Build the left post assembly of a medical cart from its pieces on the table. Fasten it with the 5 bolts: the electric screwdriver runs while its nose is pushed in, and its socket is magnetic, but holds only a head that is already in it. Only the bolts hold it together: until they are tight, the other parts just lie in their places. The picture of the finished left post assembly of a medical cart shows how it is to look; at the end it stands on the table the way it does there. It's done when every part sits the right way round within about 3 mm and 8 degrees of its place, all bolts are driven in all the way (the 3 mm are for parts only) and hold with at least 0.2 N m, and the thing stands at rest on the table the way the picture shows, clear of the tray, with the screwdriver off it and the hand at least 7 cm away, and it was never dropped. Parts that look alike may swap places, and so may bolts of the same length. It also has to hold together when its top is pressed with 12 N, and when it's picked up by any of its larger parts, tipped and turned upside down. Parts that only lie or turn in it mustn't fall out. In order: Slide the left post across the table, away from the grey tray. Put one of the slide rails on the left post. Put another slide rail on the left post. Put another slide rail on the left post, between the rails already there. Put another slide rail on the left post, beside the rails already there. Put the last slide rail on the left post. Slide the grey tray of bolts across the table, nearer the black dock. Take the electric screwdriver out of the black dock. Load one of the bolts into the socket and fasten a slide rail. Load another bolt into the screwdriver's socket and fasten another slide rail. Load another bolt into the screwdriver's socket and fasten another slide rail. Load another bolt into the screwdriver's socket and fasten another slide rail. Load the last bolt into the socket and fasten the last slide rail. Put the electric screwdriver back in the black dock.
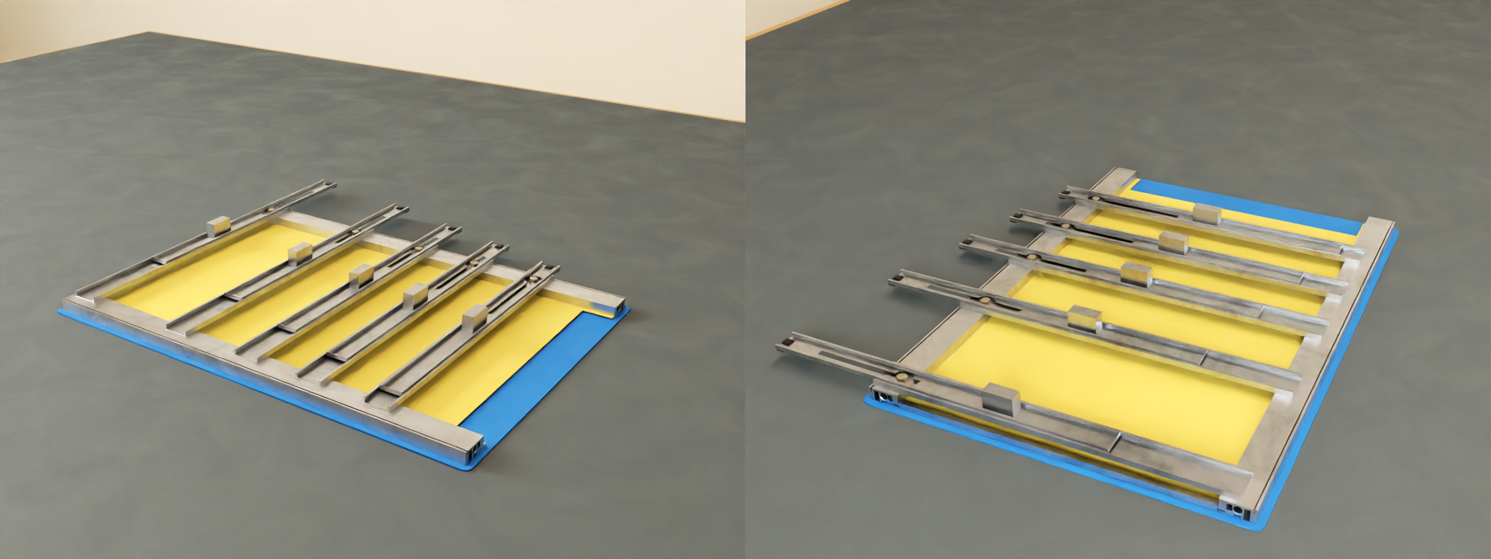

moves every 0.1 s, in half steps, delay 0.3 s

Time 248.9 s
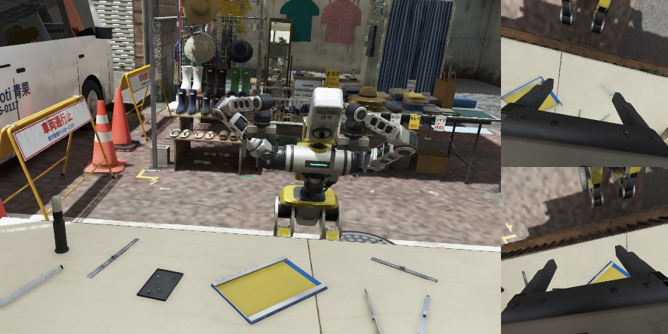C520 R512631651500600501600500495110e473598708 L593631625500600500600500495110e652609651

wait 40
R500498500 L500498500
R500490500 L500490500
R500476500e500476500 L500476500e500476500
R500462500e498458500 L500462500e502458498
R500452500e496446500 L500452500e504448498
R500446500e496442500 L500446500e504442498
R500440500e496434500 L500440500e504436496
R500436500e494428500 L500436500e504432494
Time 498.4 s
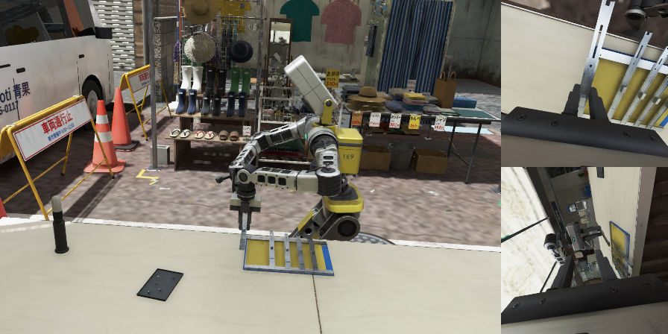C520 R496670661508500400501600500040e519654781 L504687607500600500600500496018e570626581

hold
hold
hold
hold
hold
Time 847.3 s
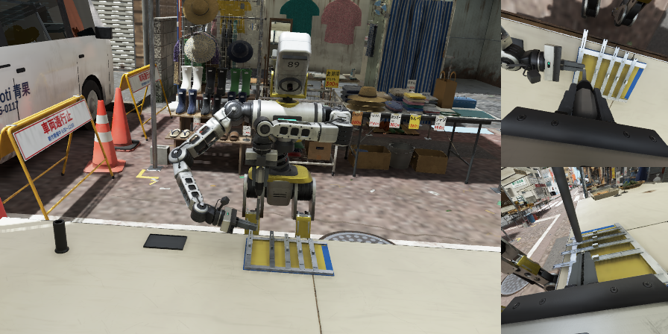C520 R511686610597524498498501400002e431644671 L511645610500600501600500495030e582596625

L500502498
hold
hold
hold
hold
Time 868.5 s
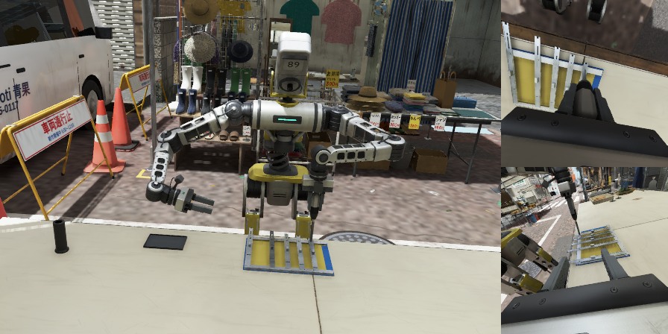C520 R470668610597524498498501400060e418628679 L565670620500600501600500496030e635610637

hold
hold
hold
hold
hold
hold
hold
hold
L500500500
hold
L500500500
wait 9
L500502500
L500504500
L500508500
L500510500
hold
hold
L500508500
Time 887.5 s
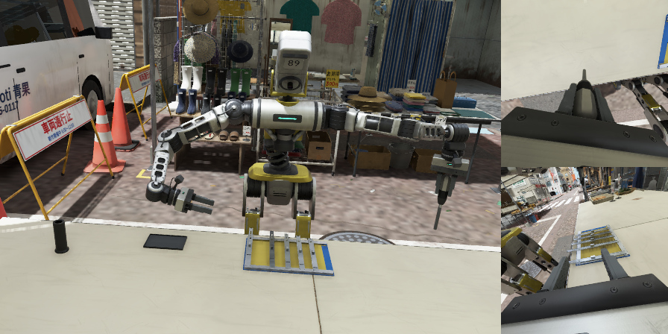C520 R469668611597524498498501400060e418628679 L669636592500600500411500546030e659598661

R471500523500508500500 L459496467500508500500 B489501456
R473500523500508500500 L459498469500508500500 B486501449
R475498523500508500500 L461498473498508498500 B484501441
R477498525500508500500 L463496477498508498500 B483501435
R481500523500506498500 L465498481500506500500 B482501429
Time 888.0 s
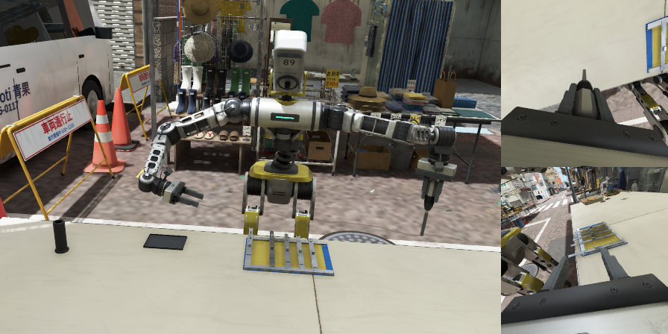C520 R452668630595524480479501402060e413623709 L645637574499600501421499561030e644598642

R487500520500506498500 L469500485500506500500 B480501425
R489500518500504500500 L472498491 B479501422
R493500516498502500500 L480496495500502500500 B479502421
R496500510500502500500 L486498496500502500500 B479502420
B480502420
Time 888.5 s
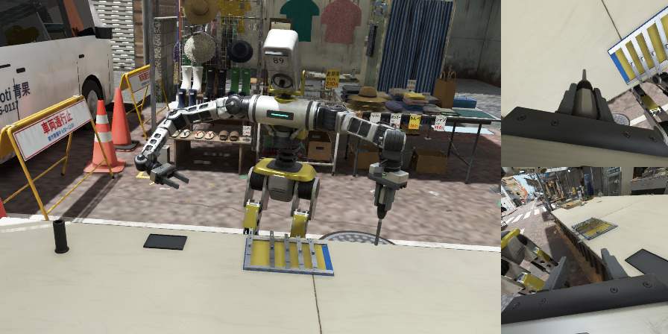C520 R432668672583524450449501414060e418619759 L597637558500600500445500584030e616597623

B480501422
R502500496 L506496502 B481501426
R502500490500498500500 L514498500500498502500 B482501431
R503500484500496500500 L522498499500496502500 B483501436
R503500480500496500500 L528500497500496500500 B485501443
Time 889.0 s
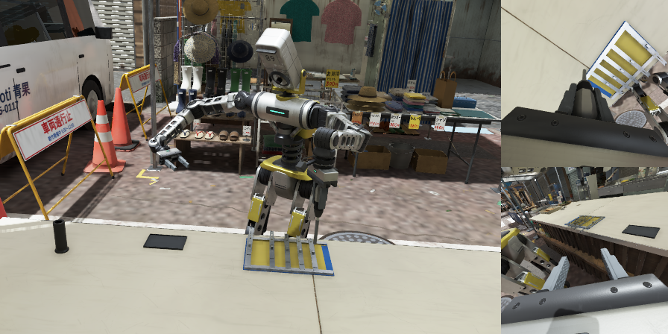C520 R426668723562524425423501436060e440618804 L544636560501600500476500597030e586597615

R503500478500494500500 L532498497500496500500 B487501450
R501500472500494500500 L538498493500494500500 B489500459
R499500470500494500500 L544500492500492500500 B492500468
R499500468500492500500 L548498492500492500500 B494500477
R499500464500492500500 L550498490500492500500 B497500486
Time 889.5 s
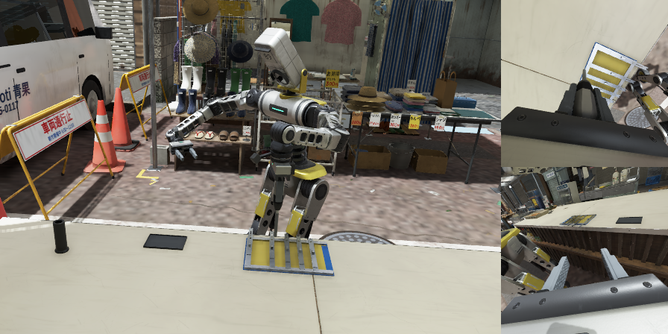C520 R432668747550524417414501449060e460622827 L522636568500600500492500600030e573598615

R499500462500492500500 L550500490502492500500 B500500494
R499500470500492500500 L540500491502494500500 B507500494
B517500486
R498502508500502500500 L484498501500502500500 B527499476
R497504526500506500500 L460498507500506498500 B536499467
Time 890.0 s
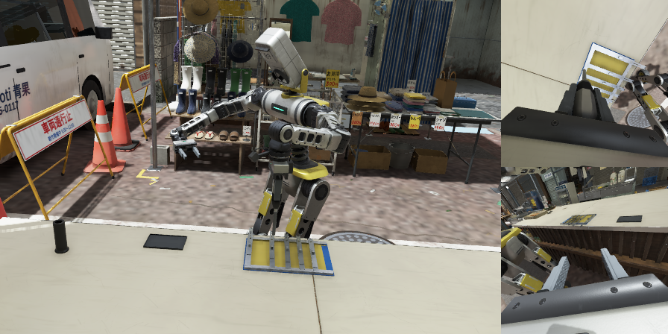C520 R433668746551524417415501448060e462627825 L526636568500600501490499600030e578598614

R501502530500508500500 L454498510498506498500 B544499460
R505500528500508500500 L458498511498506500500 B552498454
R505500524500506500500 L464500509500506500500 B558497448
R503502522500506500500 L466498511500506500500 B562497444
R503502518 L472498511498506500500 B565496441
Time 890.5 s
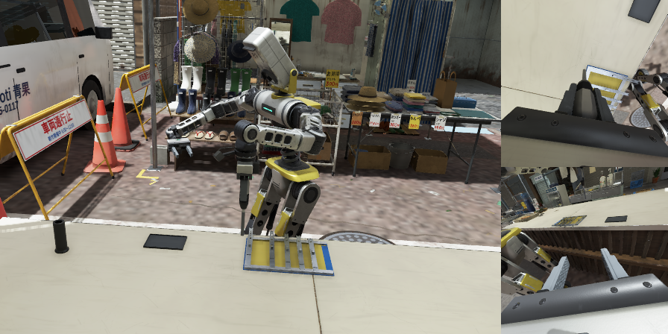C520 R417668756535524410407500464060e458624831 L477636565500600500507500600030e536598603

R506500514500502500500 L482498509 B567496439
R504500510500502500500 L488498508500502500500 B568496439
R504500504 B567496440
R502500500 B564496442
R498500498 L506496498 B560497445
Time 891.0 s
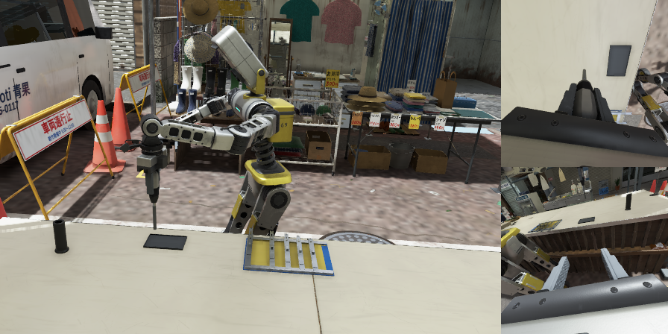C520 R396668773513524404401500487060e451621837 L409637573500600500531500595030e468598597

R496500494498498500500 L512496492500498500500 B554498450
R492500488498496500500 L518498487500496500500 B548498457
R490500486500494500500 L525498481500494502500 B541499464
R487498484500494500500 L527496479500494502500 B532499471
R485498479500494500500 L529496473500494500500 B522499479
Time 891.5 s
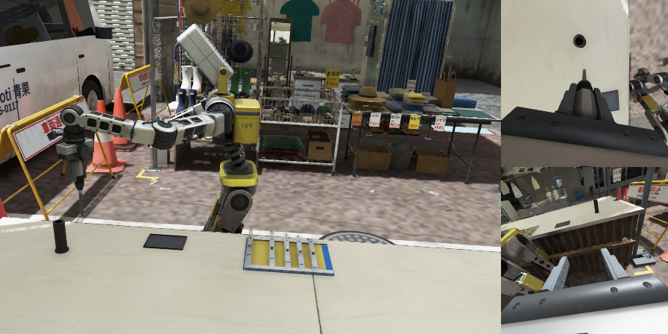C520 R376668790494524403400501507060e443623840 L349637591501600500550500587030e414598602

R485498479500494500500 L533496471500494500500 B513500488
R483498477500492500500 L535496467500492500500
R483498475500494500500 L533498467502492500500
R487500482500496500500 L525498477502494500500
R494502492 L512498490
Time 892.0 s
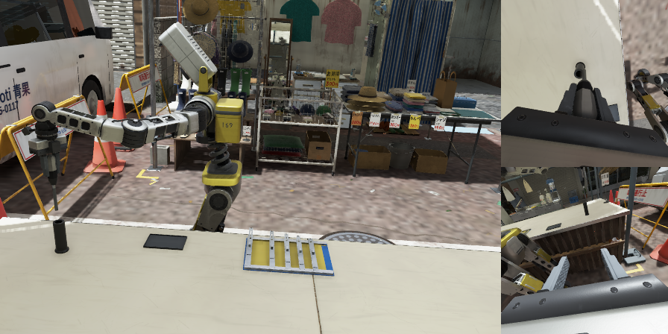C520 R364668792493523403400501508060e434627839 L333636594500600500551500586030e403598600

R496502498500498500500 L504498498
hold
R500498500
L500498500
hold
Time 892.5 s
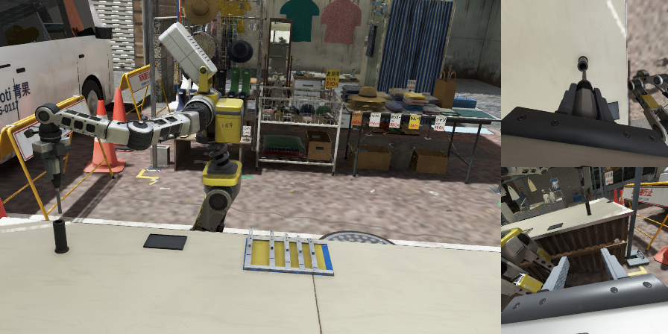C520 R362668789495524403400501505060e432629838 L337636590500600501549499587030e407599598

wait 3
L498500500
L496500500
L494502498
L494502498
L494502498
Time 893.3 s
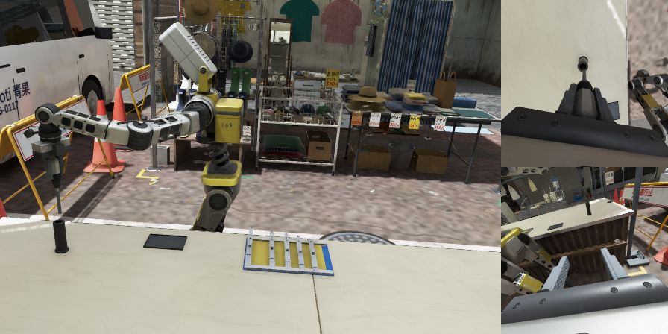C520 R362668789495524403400501505060e432629838 L337637590500600501549499587030e406599599

L496502498
L498502500
hold
hold
hold
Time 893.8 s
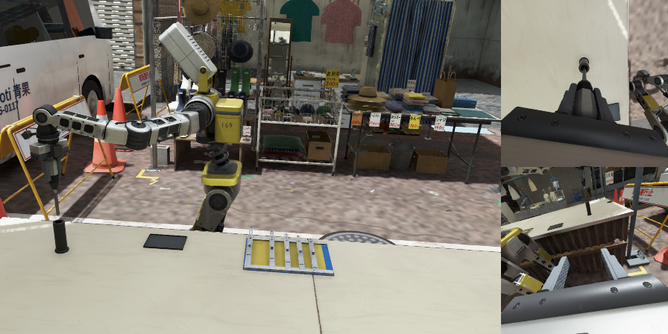C520 R362668789495524403400501505060e432629838 L335638590500600501549499587030e405599599

hold
hold
hold
hold
hold
hold
hold
hold
L500498500
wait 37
L500502500
L498510500
L498524500
L500538502
L502550500
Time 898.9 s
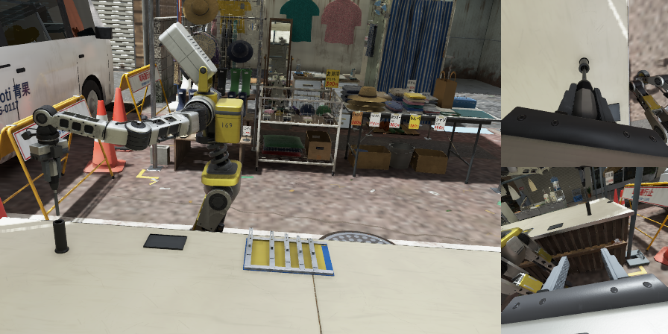C520 R362668789495524403400501505060e432629838 L335640590500600501549499587030e405599599

L502558498
L502562498
L502560502
L502556502
L502552502
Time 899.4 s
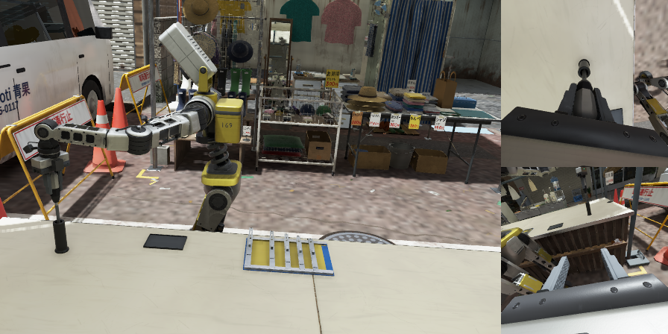C520 R362668789495524403400501505060e432629838 L335655590500600501549499587030e406604599

L500546500
L498538500
L498528500
L500518502
L502508502
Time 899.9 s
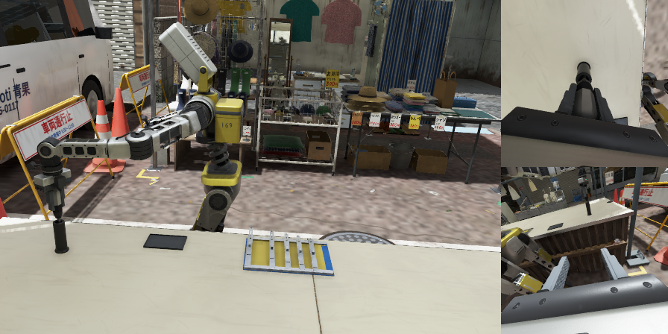C520 R362668789495524403400501505060e432629838 L335667590500600501548499587030e407609599

hold
L500498500
hold
hold
hold
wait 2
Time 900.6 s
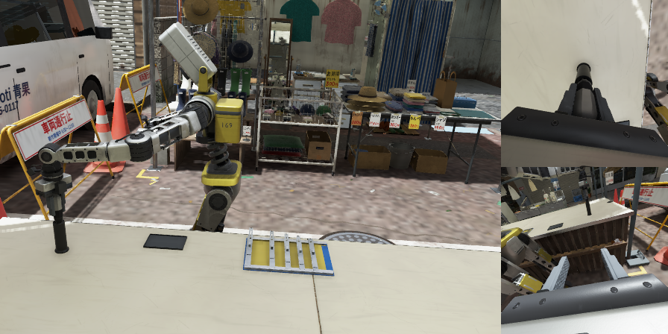C520 R362668789495524403400501505060e432629838 L335670590500600501549499587030e406610599

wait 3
L500502498
L500506498
L500508498
L500508498
L500508500
L500498500
hold
hold
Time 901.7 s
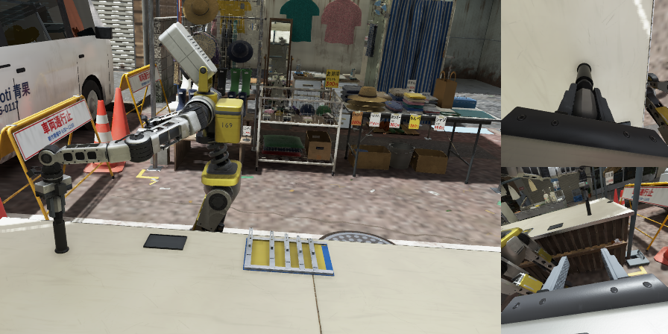C520 R362668790495524403400501505060e432629838 L335672590500600501548499587030e406610600

hold
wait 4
L500500500500500500535
hold
hold
hold
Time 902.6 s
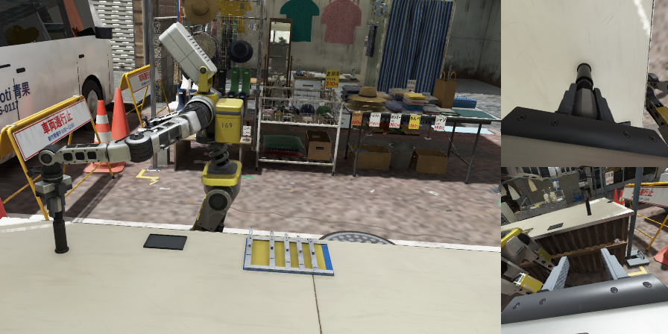C520 R362668790495524403400501505060e432629838 L335672590500600501548499587053e406610600

hold
L500492500
L500482500
L500466500
L500450500
L502434500
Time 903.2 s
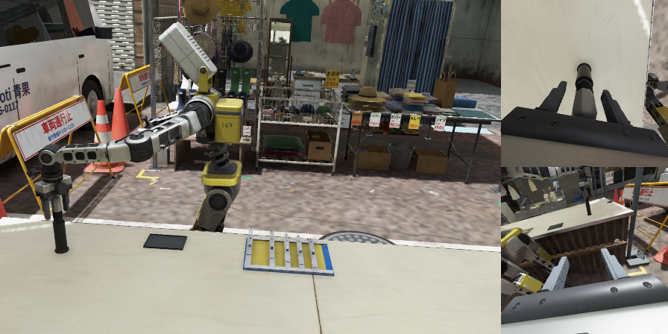C520 R362668790495524403400501505060e432629838 L335670590500600501549499587065e406609599

L502422502
L502422502
L500434504
L498452502
L498468500
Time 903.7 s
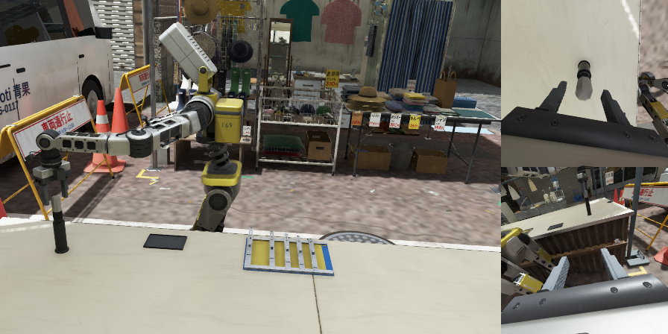C520 R362668790495524403400501505060e432629838 L336654590500600501549499587065e407604598

L498482500
hold
L500500500
hold
hold
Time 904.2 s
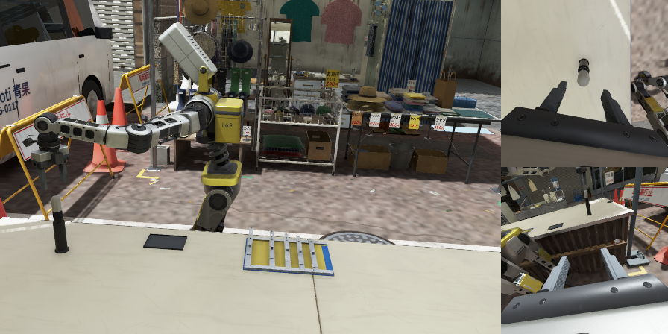C520 R362668790495524403400501505060e432629838 L335644590500600501549499587065e405601599

hold
hold
hold
hold
hold
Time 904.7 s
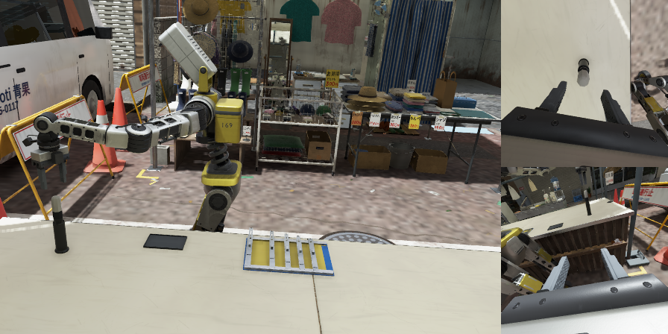C520 R362668790495524403400501505060e432629838 L335644590500600501549499587065e405601599

hold
hold
hold
hold
hold
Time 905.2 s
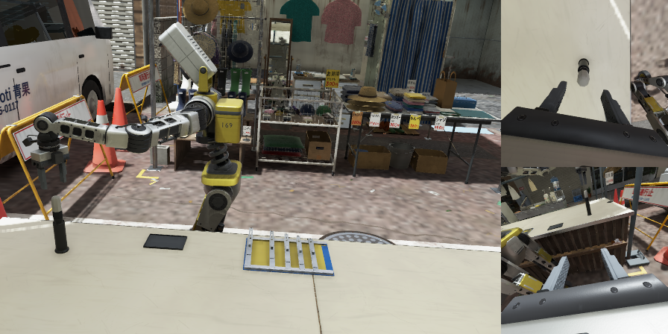C520 R362668790495524403400501505060e432629838 L335644590500600501549499587065e405601599

done
